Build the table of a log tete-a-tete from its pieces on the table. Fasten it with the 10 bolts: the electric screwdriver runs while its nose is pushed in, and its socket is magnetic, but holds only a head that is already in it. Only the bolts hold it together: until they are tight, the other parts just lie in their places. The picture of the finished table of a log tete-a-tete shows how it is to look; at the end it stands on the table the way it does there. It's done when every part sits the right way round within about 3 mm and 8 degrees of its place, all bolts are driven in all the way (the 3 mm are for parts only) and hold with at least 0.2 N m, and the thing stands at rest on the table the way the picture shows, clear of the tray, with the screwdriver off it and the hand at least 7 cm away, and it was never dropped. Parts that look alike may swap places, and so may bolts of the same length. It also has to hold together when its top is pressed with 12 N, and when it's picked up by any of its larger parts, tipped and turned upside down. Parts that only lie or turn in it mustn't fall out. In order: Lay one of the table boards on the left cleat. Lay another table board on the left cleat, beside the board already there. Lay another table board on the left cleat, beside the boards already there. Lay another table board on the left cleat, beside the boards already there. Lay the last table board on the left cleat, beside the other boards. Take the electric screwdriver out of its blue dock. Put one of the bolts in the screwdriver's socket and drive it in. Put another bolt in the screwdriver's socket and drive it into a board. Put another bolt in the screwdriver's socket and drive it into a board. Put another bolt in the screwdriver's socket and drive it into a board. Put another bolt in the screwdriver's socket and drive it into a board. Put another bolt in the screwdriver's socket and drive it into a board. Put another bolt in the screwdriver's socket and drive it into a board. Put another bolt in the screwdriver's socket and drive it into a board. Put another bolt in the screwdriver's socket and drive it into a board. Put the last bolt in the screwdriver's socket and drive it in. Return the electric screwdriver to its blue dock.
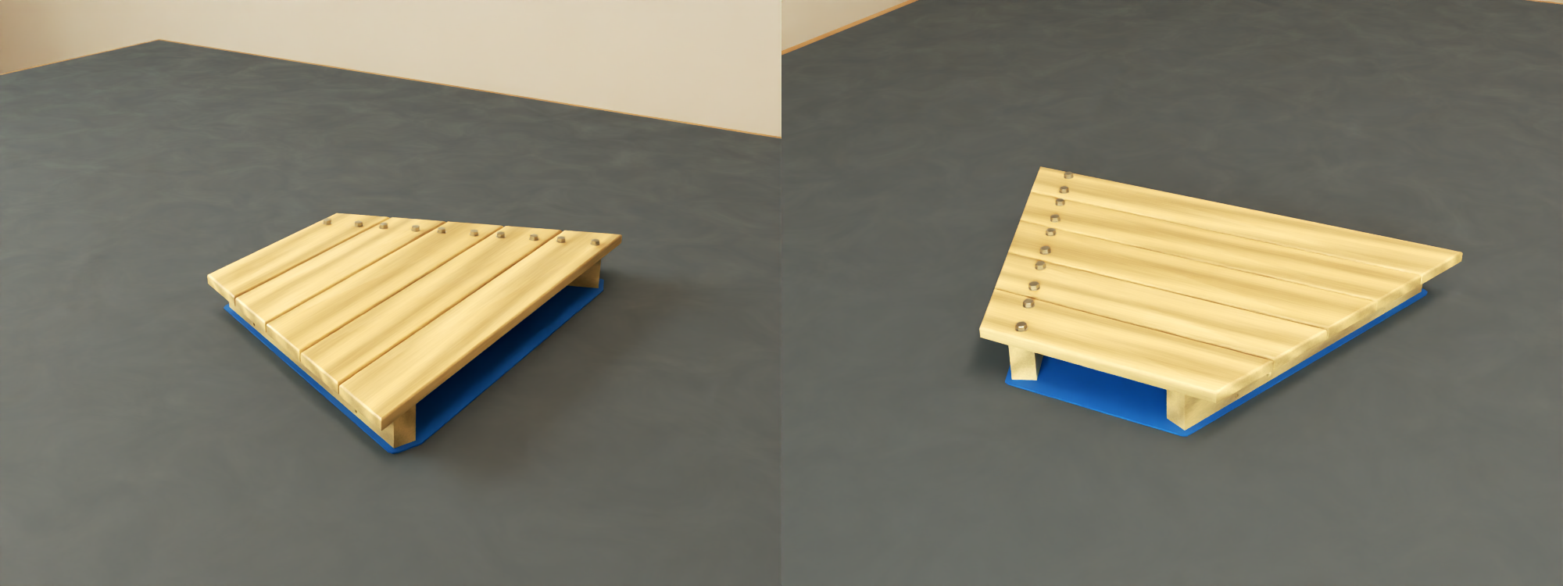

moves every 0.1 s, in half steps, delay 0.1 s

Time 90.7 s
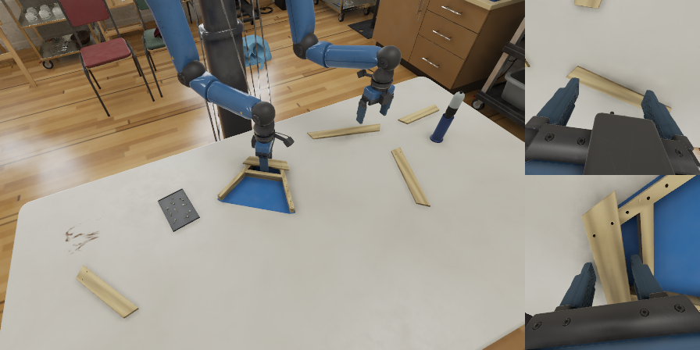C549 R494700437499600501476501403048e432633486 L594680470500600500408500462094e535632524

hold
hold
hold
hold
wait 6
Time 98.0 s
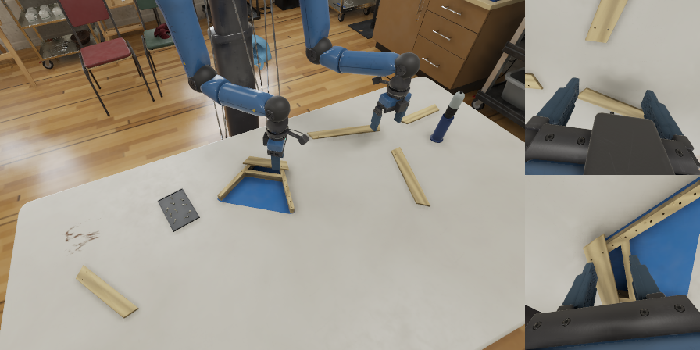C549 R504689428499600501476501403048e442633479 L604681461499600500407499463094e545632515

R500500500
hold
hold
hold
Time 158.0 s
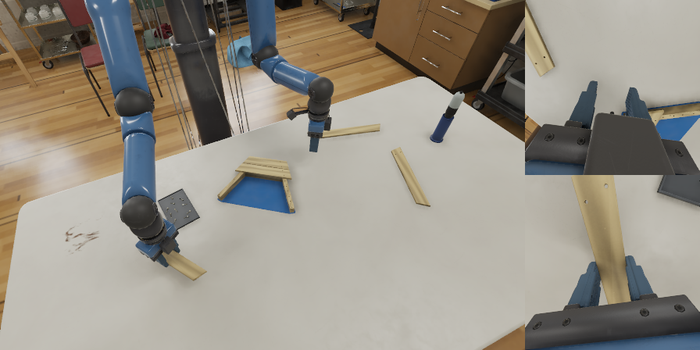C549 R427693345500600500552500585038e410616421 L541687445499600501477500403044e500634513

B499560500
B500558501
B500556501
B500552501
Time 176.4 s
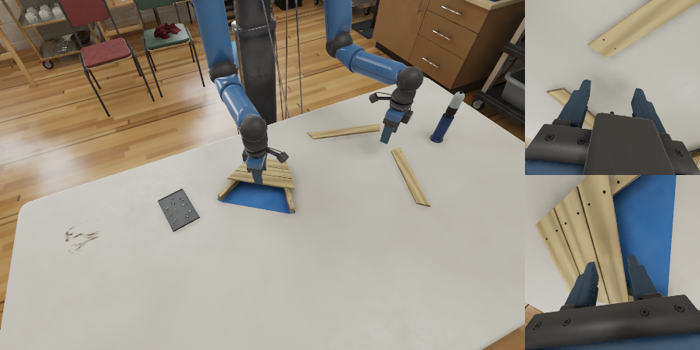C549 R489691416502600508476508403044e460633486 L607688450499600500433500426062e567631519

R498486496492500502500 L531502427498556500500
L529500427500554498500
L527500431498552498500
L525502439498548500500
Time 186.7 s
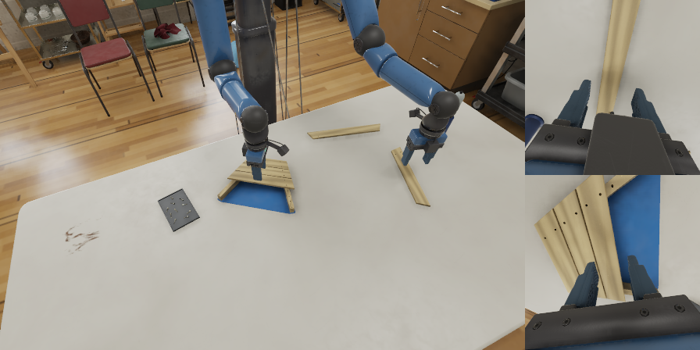C549 R488687415500600501476501403044e459634488 L620689421499600500400499495062e582615490

L498536500
L500548498
L500552496500500498500
L500546498
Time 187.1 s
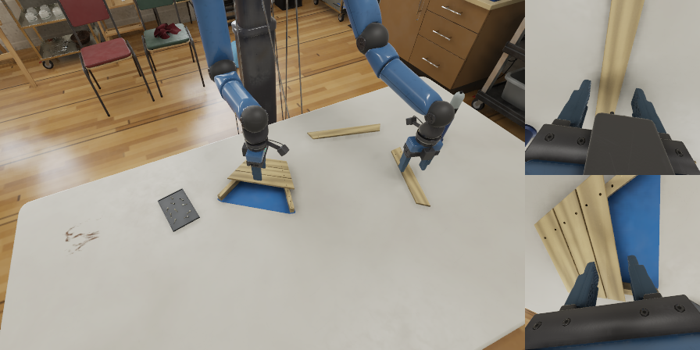C549 R488687415500600501476501403044e459634488 L620698420499600500400499495062e584613487

L500536500
L500524502
L500514502
L500506502
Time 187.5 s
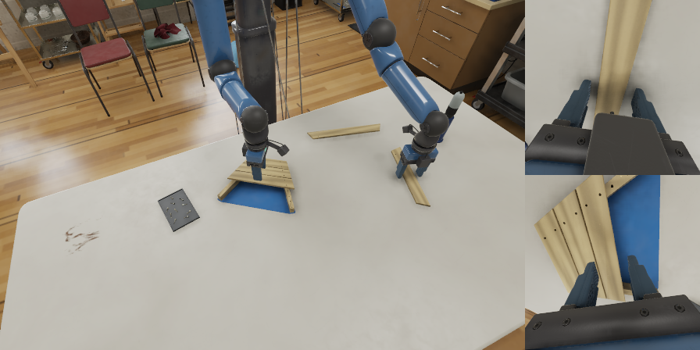C549 R488687414500600501476501403044e459634488 L620706421500600500400500495062e586607482

hold
L500500500
hold
L500500500500500500460
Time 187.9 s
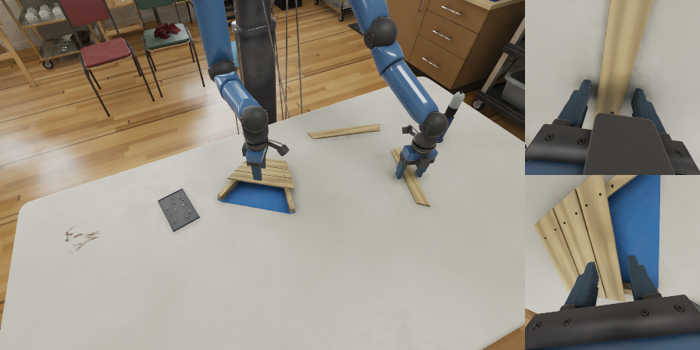C549 R488687415500600501476501403044e459634488 L620706421500600500400500495062e587606481

L500500500500500500460
L500498500500500500460
hold
hold
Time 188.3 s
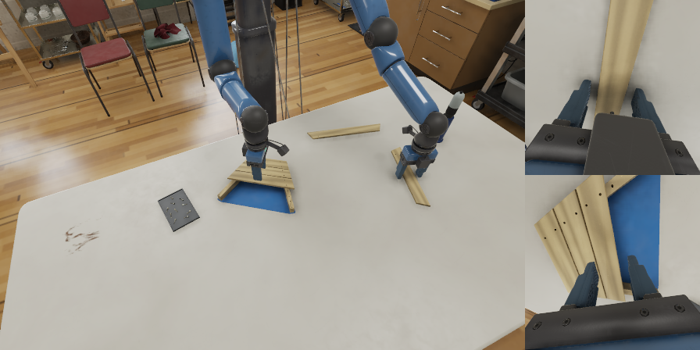C549 R488687415500600501476501403044e459634488 L620706421500600500400500495057e587606481

L500500500500500500460
L500500500500500500490
L500500500500500500490
L500500500500500500490
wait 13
L500498500
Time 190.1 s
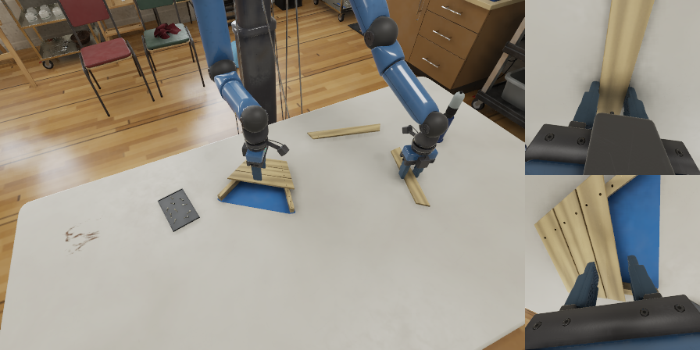C549 R488687415500600501476501403044e459634488 L620706421500600500400500495038e587606481

L502494502
L502484502
L500470502
L500460502
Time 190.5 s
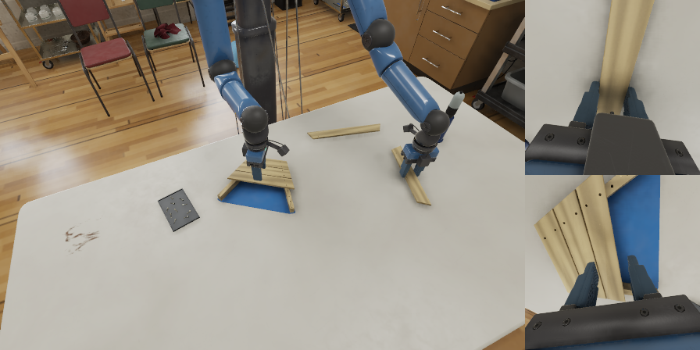C549 R488687414500600501476501403044e459634488 L620704421500600500400500495038e586608483

L498456502
L498458502
L498470500
L500482498
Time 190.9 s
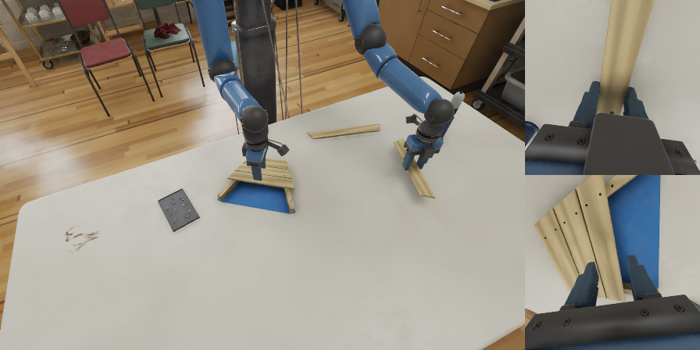C549 R488687415500600501476501403044e459634488 L620695421500600500400500495038e583614489

hold
hold
hold
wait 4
B500495500
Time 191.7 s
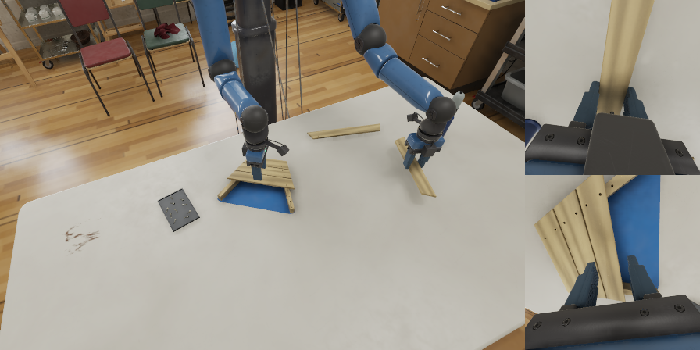C549 R488687415500600501476501403044e459634488 L620693421500600500400500495038e583614489

B500485500
B500474500
B500464500
B500456499
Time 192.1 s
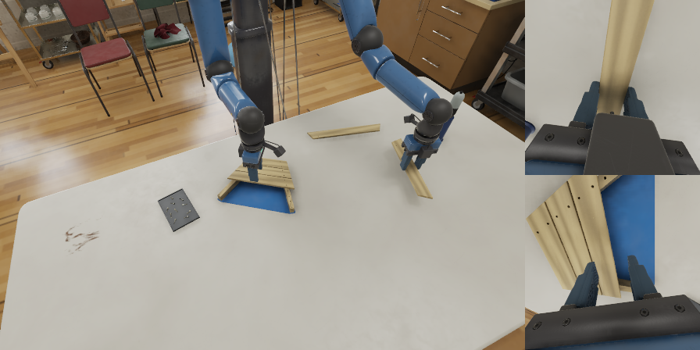C549 R484687413499600501476501403044e454634486 L616694419499600500400499495038e577614487

L494496498 B500450499
B501446499
B501443500
R500498500 B500443500
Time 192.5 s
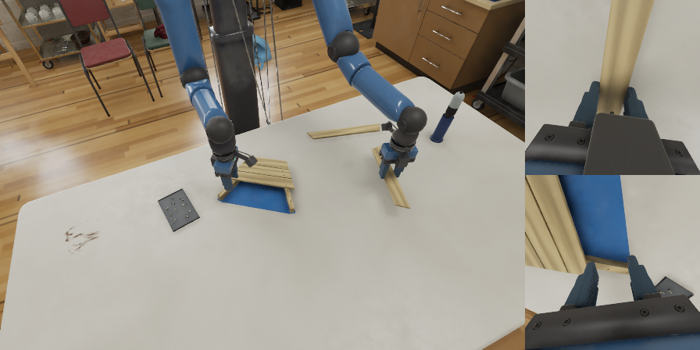C549 R462687404500600501476501403044e433634477 L594693410500600500400500495038e557614478

B500445500
B500449499
B500455499
B500462500
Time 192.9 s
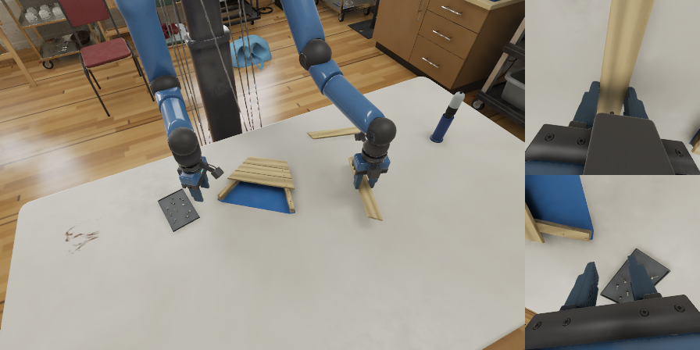C549 R439687394500600501476501403044e410634468 L571693400500600500400500495038e534614468

B500471500
B500481500
B500491500
hold
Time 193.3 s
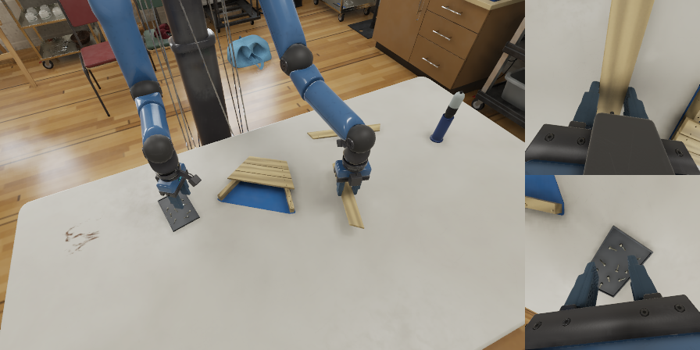C549 R426687389500600501476501403044e398634463 L558693395501600500400501495038e521614463

hold
hold
hold
hold
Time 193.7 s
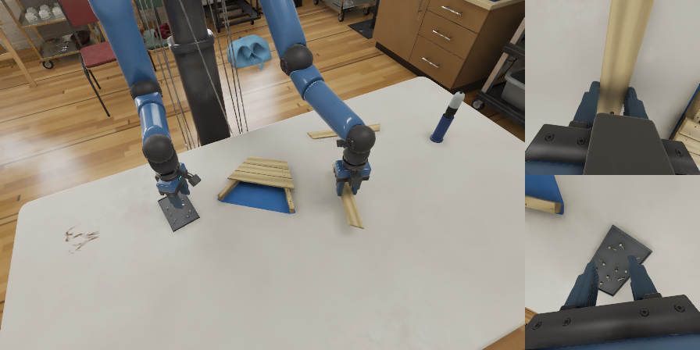C549 R426687389500600501476501403044e397634463 L558693395500600500400500495038e521614463

hold
hold
hold
hold
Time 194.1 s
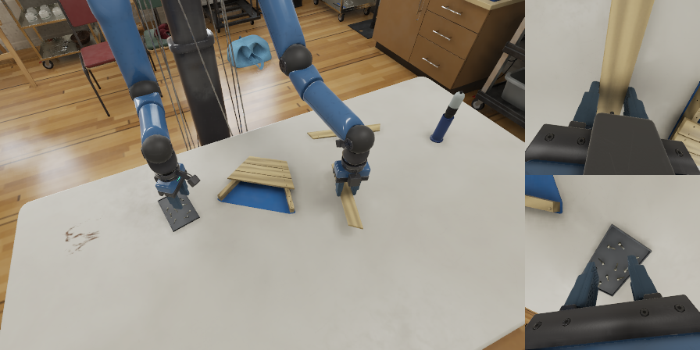C549 R426687389500600501476501403044e397634463 L558693395500600500400500495038e521614463

hold
hold
hold
hold
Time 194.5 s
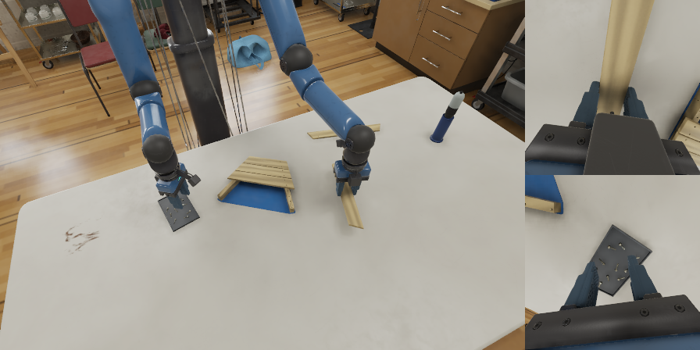C549 R426687389500600501476501403044e397634463 L558693395500600500400500495038e521614463

hold
hold
L496498500500502500500
L488498503500508500500
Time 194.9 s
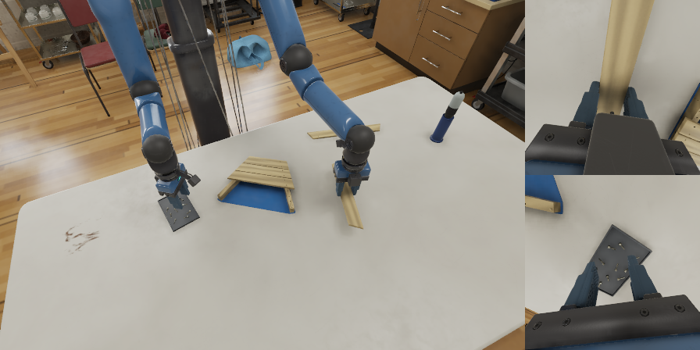C549 R426687389500600501476501403044e397634463 L558693395500600500400500495038e521614463

L476498503500516500500
L460498504500528500500
L446498505500540500500
L434498507500548500500
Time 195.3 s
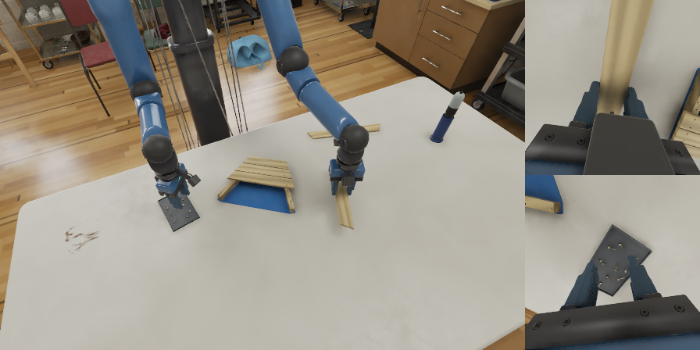C549 R426687389500600501476501403044e397634463 L553693395500600500400500509038e517617465

L428496507500552500500
L428498509500552502500
L428498509502552502500
L426498509500552500500
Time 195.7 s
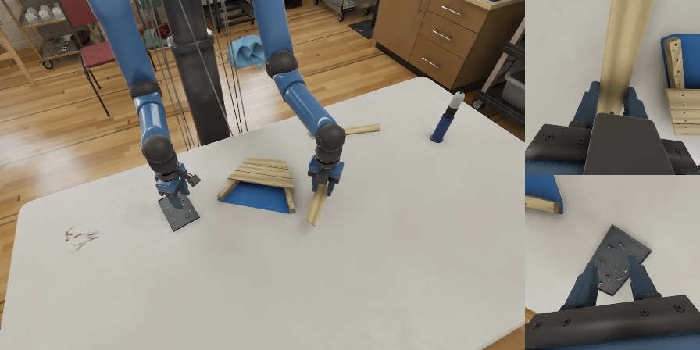C549 R426687389500600501476501403044e397634463 L537693397500600500411500546038e509623471

L426498511500554500500
L428500511500554502500
L428498509500552502500
L428496507500552500500
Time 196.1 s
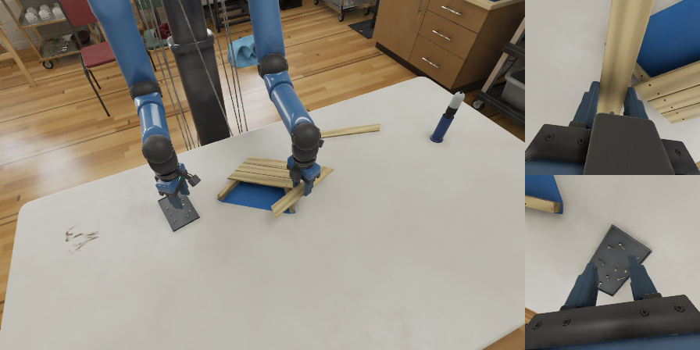C549 R426687389500600501476501403044e397634463 L521692399500600500438500578038e502626477

L426498507500552500500
L426498509500552502500
L426498509500554502500
L426496507500554500500
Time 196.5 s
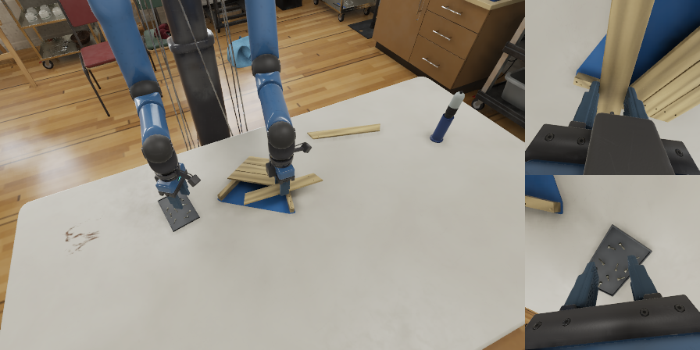C549 R426687389500600501476501403044e397634463 L504692401500600500474500597038e497628481

L430500509500550500500
L438506507500544502500
L450510504500534502500
L466516504500522500500
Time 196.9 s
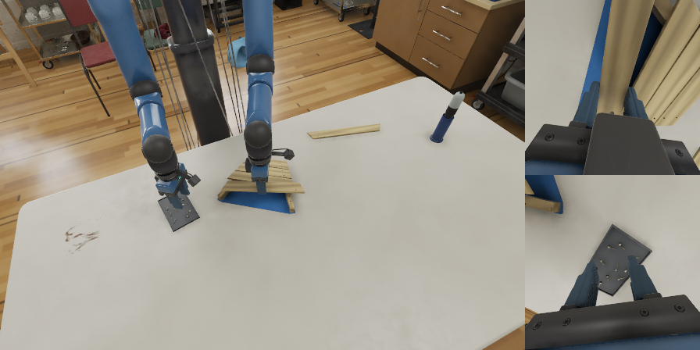C549 R426687389500600501476501403044e397634463 L489692403499600500513500599038e492629482

L482518503500514500500
L494516502
L498510500
hold
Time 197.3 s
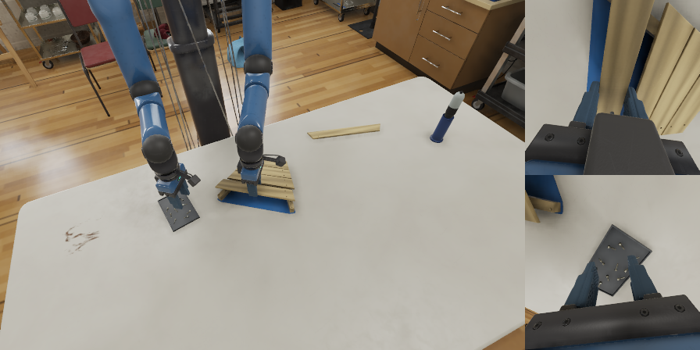C549 R426687389500600501476501403044e397634463 L484696403499600500525500597038e491629482

hold
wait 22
L502500502
L506502504
L508506506498500500500
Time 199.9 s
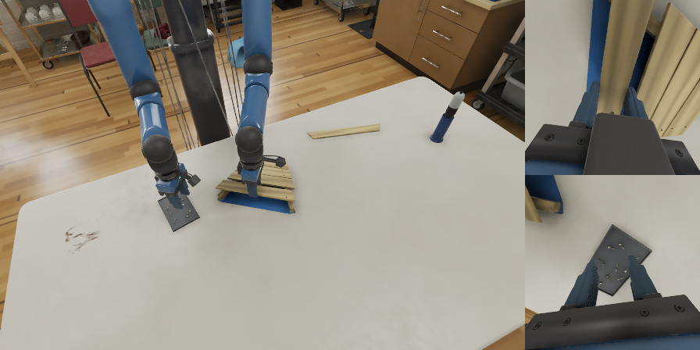C549 R426687389500600501476501403044e397634463 L484697403499600500524500597038e491629483

L506508504
L504510502
L502510502
L500506502500500500514
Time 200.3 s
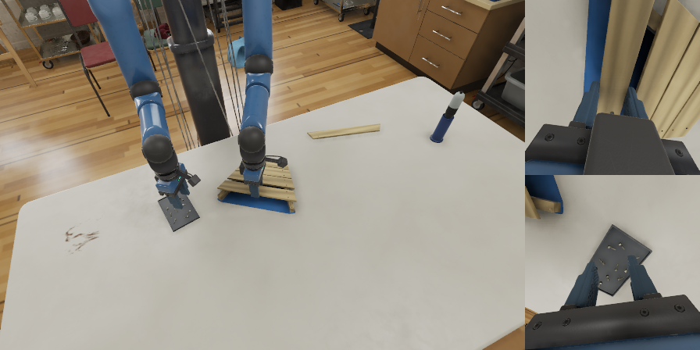C549 R426687389500600501476501403044e397634463 L486698404499600499524501597038e491629484

L500502500500500500506
L500500500
hold
hold
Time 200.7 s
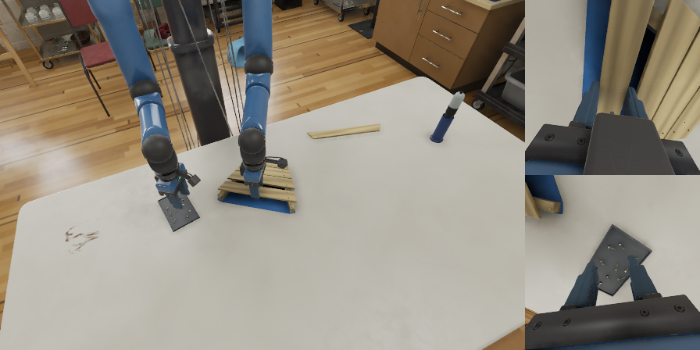C549 R426687389500600501476501403044e397634463 L486699404499600499524501597041e491629484

hold
L500500500502500500500
L500500500508500498500
L500498500516500495500
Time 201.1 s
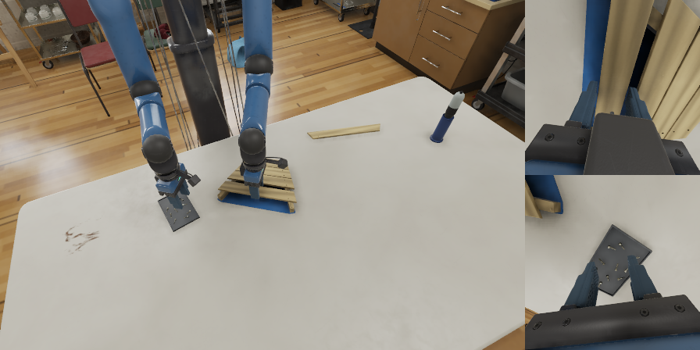C549 R426687389500600501476501403044e397634463 L486700404499600501524499597044e491629483

L500494500526500495500
L500494500528500493500
L500496504522500493500
L502498508514500497500
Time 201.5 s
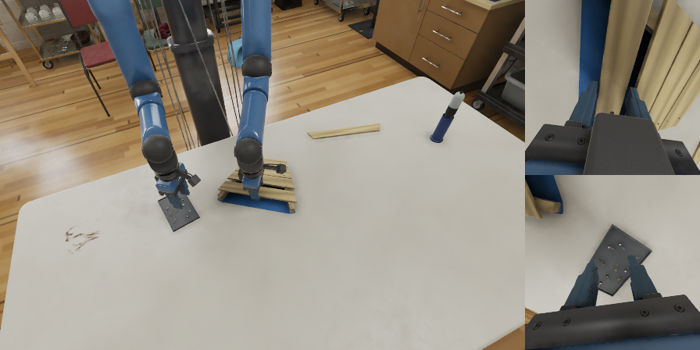C549 R426687389500600501476501403044e397634463 L486699404504598519524481595044e490625473

L502498510506500500500
L503498512
L503500512
L502500510
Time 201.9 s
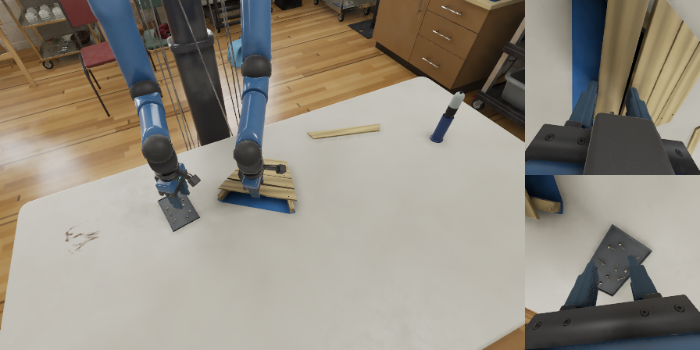C549 R426687389500600501476501403044e397634463 L486698407505597523524477594044e490624471

L502500508
L502500504
L502500504
hold
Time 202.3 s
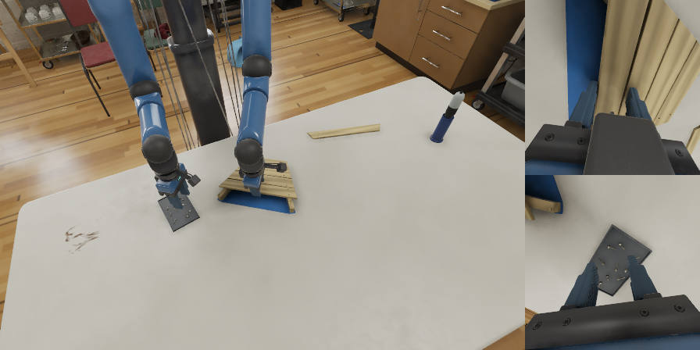C549 R426687389500600501476501403044e397634463 L487699408505597523524477594044e490625472

hold
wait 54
L498498500
L498496498498500500500
L498486494492500502500
